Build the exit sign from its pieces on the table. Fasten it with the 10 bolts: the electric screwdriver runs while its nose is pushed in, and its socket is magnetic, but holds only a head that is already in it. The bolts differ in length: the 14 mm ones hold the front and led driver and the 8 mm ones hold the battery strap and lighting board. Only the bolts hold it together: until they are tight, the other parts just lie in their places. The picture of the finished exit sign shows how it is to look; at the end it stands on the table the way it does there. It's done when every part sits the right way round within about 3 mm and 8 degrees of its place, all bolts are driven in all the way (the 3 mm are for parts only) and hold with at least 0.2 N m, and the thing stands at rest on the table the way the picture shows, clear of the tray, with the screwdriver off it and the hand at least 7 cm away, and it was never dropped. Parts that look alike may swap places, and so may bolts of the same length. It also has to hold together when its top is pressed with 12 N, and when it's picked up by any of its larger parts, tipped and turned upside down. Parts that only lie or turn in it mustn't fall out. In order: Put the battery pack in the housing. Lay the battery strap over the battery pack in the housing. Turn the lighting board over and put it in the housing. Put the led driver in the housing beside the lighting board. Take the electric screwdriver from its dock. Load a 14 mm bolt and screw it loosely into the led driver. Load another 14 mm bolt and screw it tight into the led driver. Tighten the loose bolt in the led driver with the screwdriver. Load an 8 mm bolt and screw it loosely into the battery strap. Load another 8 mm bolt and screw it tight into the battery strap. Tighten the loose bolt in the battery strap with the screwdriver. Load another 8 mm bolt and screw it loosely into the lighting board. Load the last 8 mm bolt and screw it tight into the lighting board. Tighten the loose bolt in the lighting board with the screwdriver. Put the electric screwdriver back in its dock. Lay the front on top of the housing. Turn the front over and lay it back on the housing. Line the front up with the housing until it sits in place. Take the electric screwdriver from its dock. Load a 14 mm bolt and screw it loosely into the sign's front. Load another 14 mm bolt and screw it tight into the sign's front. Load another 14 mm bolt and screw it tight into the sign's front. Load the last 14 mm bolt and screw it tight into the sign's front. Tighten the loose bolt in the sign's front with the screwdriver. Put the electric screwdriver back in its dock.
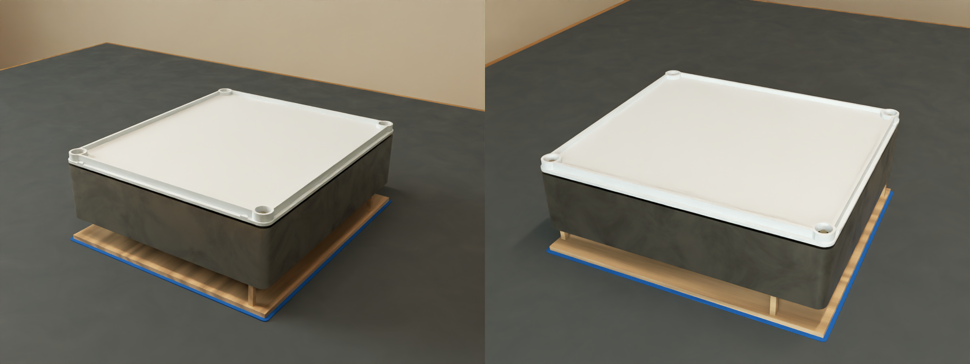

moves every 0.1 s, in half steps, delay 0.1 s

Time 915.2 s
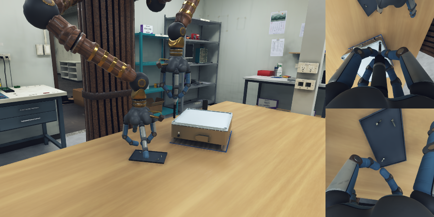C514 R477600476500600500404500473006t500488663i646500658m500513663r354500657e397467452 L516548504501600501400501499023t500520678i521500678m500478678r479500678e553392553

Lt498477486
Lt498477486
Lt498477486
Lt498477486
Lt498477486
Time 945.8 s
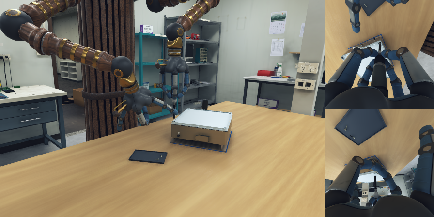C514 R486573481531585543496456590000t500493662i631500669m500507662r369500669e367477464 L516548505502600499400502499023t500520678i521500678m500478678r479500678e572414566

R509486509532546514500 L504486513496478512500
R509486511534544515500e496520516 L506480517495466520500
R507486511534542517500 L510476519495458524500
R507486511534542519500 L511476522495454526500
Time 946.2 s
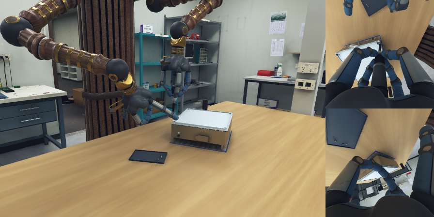C514 R488570483538577552532437571000t500493662i631500669m500507662r369500669e364482468 L516546507494600497402493482023t500520678i521500678m500478678r479500678e577415573

R507486511536542519500 L511476522496452528500
R507486509538540521500 L509474521496452528500e544512576
R507486509538538521500e505510505 L509474521494454528500
R507486509538536521500 L507476523495454526500m500535476e536516581
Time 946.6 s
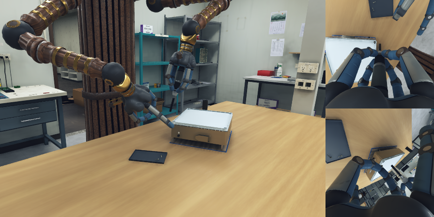C514 R489566485544568558561429536000t500493662i631500669m500507662r369500669e363484472 L518540511476597489418474449023t500520678i521500678m500478678r479500678e588417590

R507486509539536523500e504518503 L505476525497454526500r535499475
R507480509541534524500 L506470519494454528500
R507484511541532524500 L504476519494454528500
R506486513543532524500 L498484516495456524500
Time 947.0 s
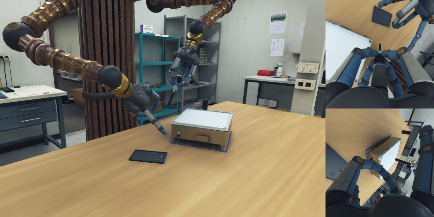C514 R491563486550558564578438496000t500493662i631500669m500507662r369500669e362487473 L519534514464590474448458426023t500520678i521500678m500478678r479500678e595418607

R507484511543532524500e503508504 L488480500495464520500
R505486511541530524500 L474482486498476516500
R505488509540528521500 L465484471499486508500
R505488509540528521500 L459486462
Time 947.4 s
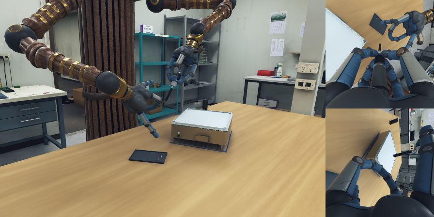C514 R493559489556547568582461459000t500493662i631500669m500507662r369500669e362489475 L517531513460583461477450417023t500520678i521500678m500478678r479500678e597425617

R505490511532524518500 L460488465
R503492508521516511500e497502504 L470492470
R501494506511508506500 L481494479
L489496492
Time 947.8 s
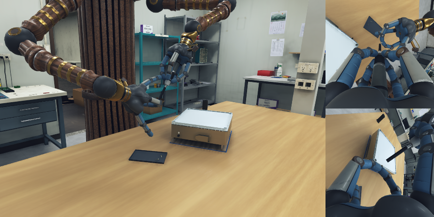C514 R494557490563538568577485438000t500493662i631500669m500507662r369500669e360490477 L509529505460582460479449416023t500520678i521500678m500478678r479500678e595427609

L494498499
hold
hold
hold
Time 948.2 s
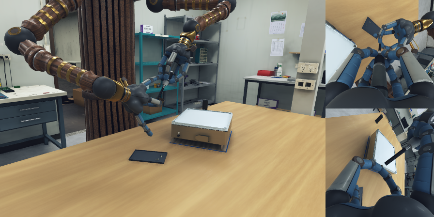C514 R494557490563537568576487437000t500493662i631500669m500507662r369500669e360490477 L507529503460582460479449416023t500520678i521500678m500478678r479500678e594428606

hold
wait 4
L499498504500498500500
Lr535500475
L498498502
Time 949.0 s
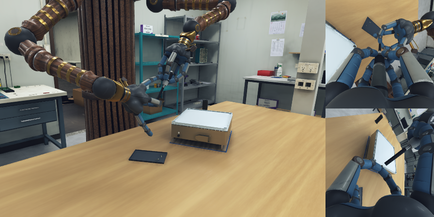C514 R494557490563537568576487437000t500493662i631500669m500507662r369500669e360490477 L507529503460582460480449416023t500520678i521500678m500478678r479500678e594428607

L496500501
L494504501500500498500
L494508499
L494508499
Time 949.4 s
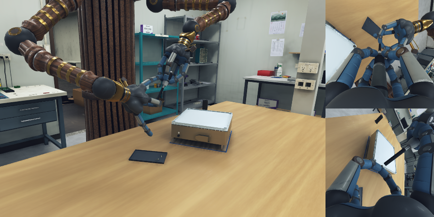C514 R494557490563537568576487437000t500493662i630500670m500507662r369500669e360490478 L507529503460583460480449416023t500520678i521500678m500478678r479500678e594429606

L496506499
L498504500
L500504502
L500502502
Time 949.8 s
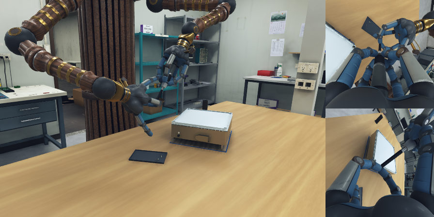C514 R494557490563537568576487437000t500493662i630500670m500507662r369500669e360490477 L506531502460583460479449416023t500520678i521500678m500478678r479500678e594431605

R501496504
L498502500
L496506499
L496508499
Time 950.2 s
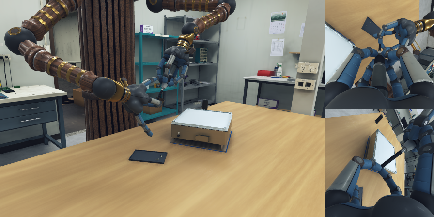C514 R494557490563538568576487437000t500493662i630501669m500507662r369500669e360490477 L506532502461583460479449416023t500520678i521500678m500478678r479500678e594431605

L496508499
L496504501i466501476
L497500504
L499496506
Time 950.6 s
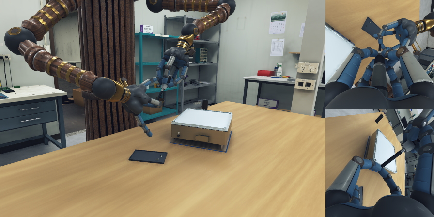C514 R494557490563538568576487437000t500492662i630501669m499507663r369500669e360490477 L505533502461583460480449416023t500520678i521500678m500478678r479500678e593432604

L501490506
L505484509
L507480511
L507480511m500535475
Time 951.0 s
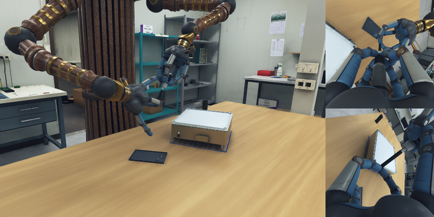C514 R495557491563538568576487437000t500492662i632501669m500508663r369500669e360490477 L506531503461583460479450416023t500520678i521500678m500478678r479500678e594430605

Rm500497498 L507484509
L503490506
R500500502
hold
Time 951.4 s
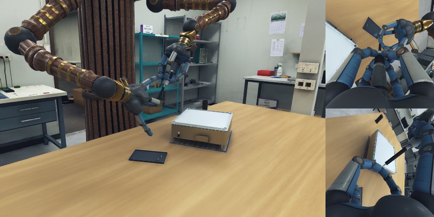C514 R494557491563538568576487437000t500493662i632500668m500507662r369500669e360490477 L508528504461583460480450416023t500520678i521500678m500478678r479500678e595428607

hold
hold
hold
R499498504
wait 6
Lt500477486
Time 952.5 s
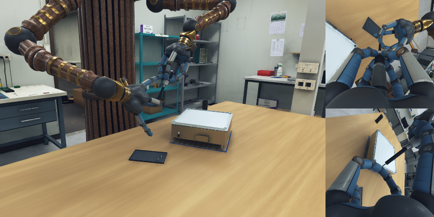C514 R494557490563538568576487437000t500493662i632500669m500507662r369500669e360490477 L507528504461583460479450416023t500520678i521500678m500478678r479500678e595428607

hold
hold
hold
hold
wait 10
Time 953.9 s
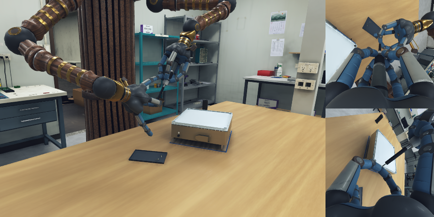C514 R494557490563538568576487437000t500493662i632500669m500507662r369500669e360490477 L507528504461583460479450416023t500520678i521500678m500478678r479500678e595428607

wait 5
R500500502 L501498506
R500502498497504504500t500498500i503500498m500501499r496500497 L512500516
R499508492495508509500t500494500i510500492m500506500r489500492 L527502528502502498500
R498514486491512519500t500492501i514500489m500508501r486500489 L549506541503510494500
R499520480489516525500r489500491 L570510550501518490500
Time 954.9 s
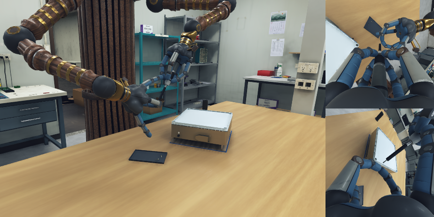C514 R494558489564541566575488435000t500491662i635500666m500508661r365500666e359489477 L510529506461583461479450416023t500520678i521500678m500478678r479500678e595427610

R499522474486518528500m500504501 L584510551502526486500
R500526472486518530500 L590508550504534482500
R500526472486520530500m500501500e528428437 L593506545505538480500
R499526474486520530500 L595506543505540478500
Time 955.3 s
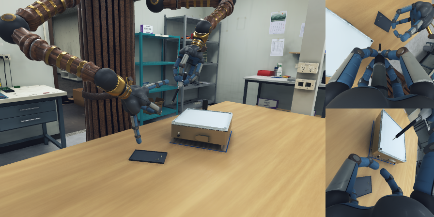C514 R494565483560559553568497426010t500485663i645500658m500515663r354500658e360478468 L528532517463588469458455421023t500520678i521500678m500478678r479500678e598419619

R499526474486520530500 L593506545505540478500t500477485
R501524474486520530500 L593506546505540478500
R500524472486518530500e580422444 L593510543505540478500
R497522473486518530500e572448461 L596512537505538478500
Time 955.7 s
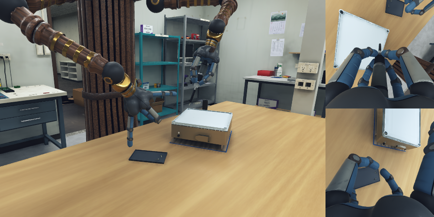C514 R494572476551577538555504417011t500485663i645500658m500515663r354500657e370460454 L549534527470594482430465438023t500520678i521500678m500478678r479500678e599415626

R500524472486520532500e570466471 L596512537505538478500
R502526472486520532500 L594510541505540478500
R502526470484520530500 L597508541505540478500
R502526470484520530500 L600510539505538478500
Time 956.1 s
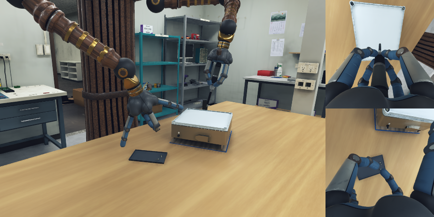C514 R494578468536591523542506409011t500485663i646500658m500515663r354500657e385450447 L570537536481598493410479461023t500520678i521500678m500478678r479500678e599413629

R502528470484520532500e573508496 L594514539503538478500
R502532472486520530500e564532504 L582520537503536478500
R499536474486518530500 L567528529504528482500
R499542476488516529500 L546532520504520488500
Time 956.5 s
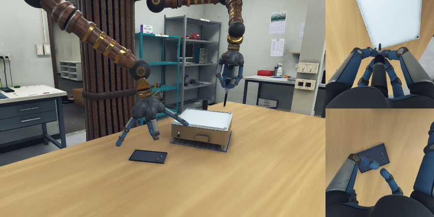C514 R494585461516598508527504404011t500485663i646500658m500515663r354500657e399452446 L591541544495600499401495489023t500520678i521500678m500478678r479500678e599411631

R501548480491512521500 L525528511501510492500
R498550488492508513500 L507522507501504496500
R495538495495504505500 L497508504
R496524501498502502500
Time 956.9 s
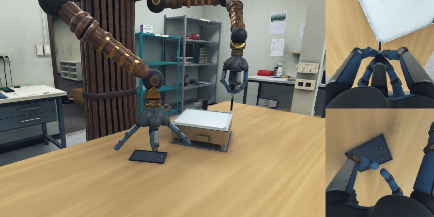C514 R493596455501600501517501401011t500485663i646500658m500515663r354500657e412459448 L599548547500600501400500499023t500520678i521500678m500478678r479500678e599414631

R496510501
hold
R498500502
hold
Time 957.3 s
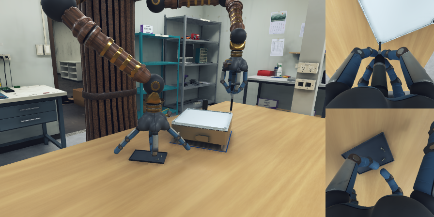C514 R493599455500600500516500401011t500485663i646500658m500515663r354500657e413461449 L598548547500600501400500499023t500520678i521500678m500478678r479500678e599414630

hold
hold
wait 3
R500498502
hold
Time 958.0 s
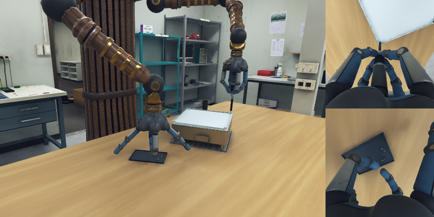C514 R493599455500600500516500401011t500485663i646500658m500515663r354500657e413461449 L598548547500600501400500499023t500520678i521500678m500478678r479500678e599414630

hold
hold
hold
hold
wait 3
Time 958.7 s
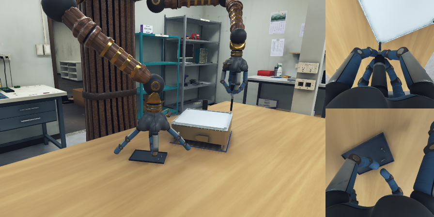C514 R493599455500600500516500401011t500485663i646500658m500515663r354500657e413461449 L598548547500600501400500499023t500520678i521500678m500478678r479500678e599414630

hold
hold
hold
Lm500534476r535499475
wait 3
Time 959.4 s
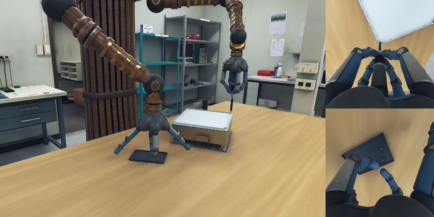C514 R493599455500600500516500401011t500485663i646500658m500515663r354500657e413461449 L598548547500600501400500499023t500520678i521500678m500478678r479500678e599414630

L498500502
L497502504498500498500
L496502503
L495504505498500498500
L496504503
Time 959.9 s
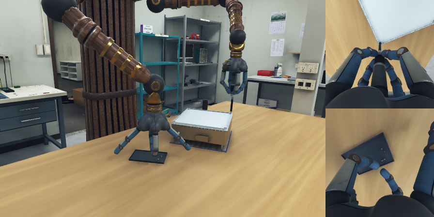C514 R493599455500600500516500401011t500485663i646500658m500515663r354500657e413461449 L598549548501600500400501499023t500520678i521500678m500478678r479500678e599414631

L498504502
L498502502
L498502502
L498502502i466502476
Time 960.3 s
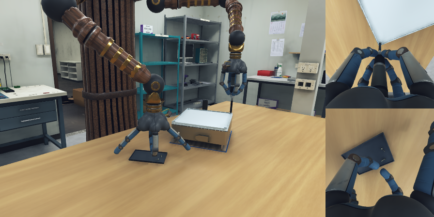C514 R493599455500600500516500401011t500485663i646500658m500515663r354500657e413461449 L598551548502600499400502499023t500520678i521500678m500478678r479500678e599415631

L498502502
L498500502
L498500502
hold
hold
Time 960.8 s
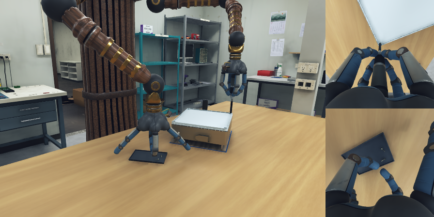C514 R493599455500600500516500401011t500485663i646500658m500515663r354500657e413461449 L598552548502600499400502499023t500520678i521500678m500478678r479500678e599416630

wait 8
Li466501476m499534476
hold
hold
hold
hold
L500502502
L498506502
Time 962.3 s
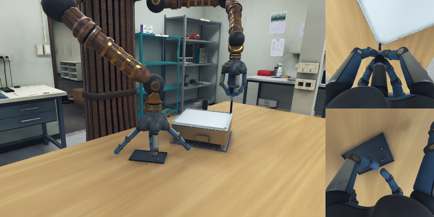C514 R493599455500600500516500401011t500485663i646500658m500515663r354500657e413461449 L598552548502600499400502499023t500520678i521500678m500478678r479500678e599416630

L497508504
L497510504
L499514504
L500514502
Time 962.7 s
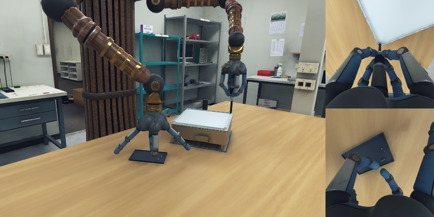C514 R493599455500600500516500401011t500485663i646500658m500515663r354500657e413461449 L598553548502600499400502499023t500520678i521500678m500478678r479500678e599417630

hold
L499514504m500534476
L497514504
Li465500476r535500476
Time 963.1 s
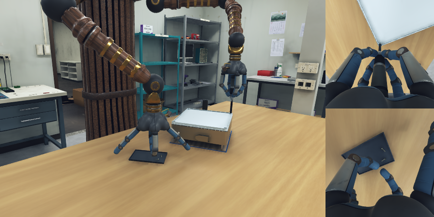C514 R493599455500600500516500401011t500485663i646500658m500515663r354500657e413461449 L598553548502600499400502499022t500520677i521500678m500478678r479500678e599417630

L497516504
hold
L497518504
hold
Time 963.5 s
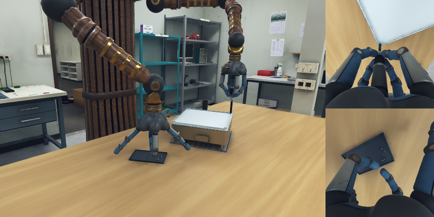C514 R493599455500600500516500401011t500485663i646500658m500515663r354500657e413461449 L598553548502600499400502499022t500520677i521500678m499478678r479501678e599417630

L497518504
hold
L499518504
L499518504500500500500
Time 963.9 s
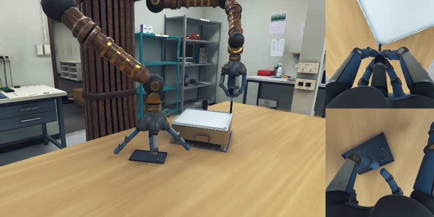C514 R493599455500600500516500401011t500485663i646500658m500515663r354500657e413461449 L598553548502600499400502499022t500520677i520499678m499478678r479501678e599417629

L499520504
hold
L497520504
L497522504
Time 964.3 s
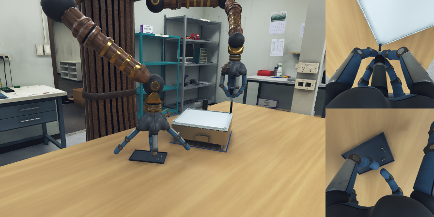C514 R493599455500600500516500401011t500485663i646500658m500515663r354500657e413461449 L598554547502600500400502499022t500520677i520500678m499478677r479501678e599418629

hold
L497522504
hold
L499522506
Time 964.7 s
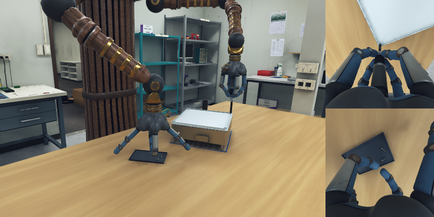C514 R493599455500600500516500401011t500485663i646500658m500515663r354500657e414461449 L598554547502600500400502499022t500520677i520499678m499478677r479501678e599418629

hold
hold
L499522504
hold
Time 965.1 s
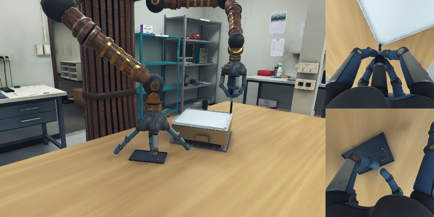C514 R493599455500600500516500401011t500485663i646500658m500515663r354500657e413461449 L598554547502600500400502499022t500520677i520500678m499478677r479501678e599418629

L499524504
hold
hold
hold
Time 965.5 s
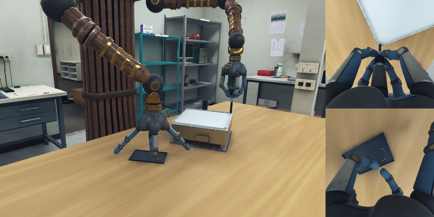C514 R493599455500600500516500401011t500485663i646500658m500515663r354500657e414461449 L598554547502600500400502499022t500520677i520500678m499478677r479501678e599418629

hold
hold
hold
hold
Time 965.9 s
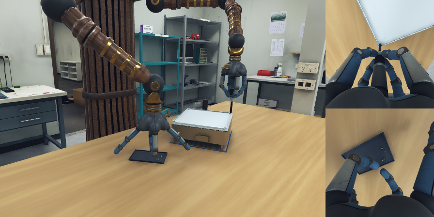C514 R493599455500600500516500401011t500485663i646500658m500515663r354500657e414461449 L598554547502600500400502499022t500520677i520500678m499478677r479501678e599418629

hold
hold
Li467503476
hold
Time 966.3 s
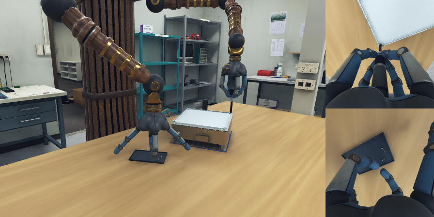C514 R493599455500600500516500401011t500485663i646500658m500515663r354500657e413461449 L598554547502600499400502498022t500520677i519496677m494479677r477504678e599418629

hold
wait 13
L499518506
L499514506
L497508506
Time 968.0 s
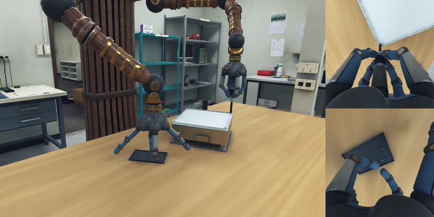C514 R493599455500600500516500401011t500485663i646500658m500515663r354500657e413461449 L598554547502600499400502499022t500520677i519498677m496478677r478503678e599418629

L497502506
L497494506
L497488506
L497486506
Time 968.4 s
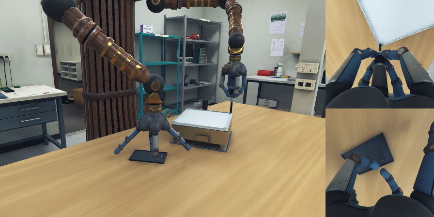C514 R493599455500600500516500401011t500485663i646500658m500515663r354500657e413461449 L598553547502600499400502499022t500520677i519498677m496478677r478503678e599417630

L497480506
L499474506
L497476504
L498482500
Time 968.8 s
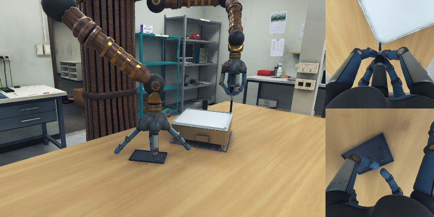C514 R493599455500600500516500401011t500485663i646500658m500515663r354500657e413461449 L598550548502600499400502499022t500520677i520498678m497478678r478502678e599414631

L500488498i466501476
hold
hold
Lm502534476
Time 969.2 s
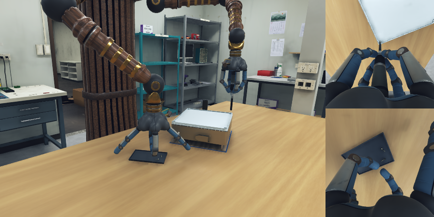C514 R493599455500600500516500401011t500485663i646500658m500515663r354500657e413461449 L598548548502600499400502499022t500520677i520498678m497478678r478502678e599413631

L496496501
Lr536499475
hold
hold
hold
